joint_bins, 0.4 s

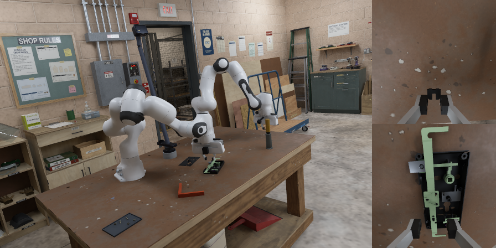R joints 148 -56 -110 133 -76 52 -21, 425 -30 73, 2 2 -100, 93 36 3, 38. L joints -79 21 31 139 -19 31 -122, 389 689 74, -6 -10 -99, -100 -1 6, 18. Camera 1510 -1163 643, -73 66 -21, 69 72 -13

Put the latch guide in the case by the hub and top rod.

122 132 134 131 120 112 158 101 110 82 165 173 184 138 87 52
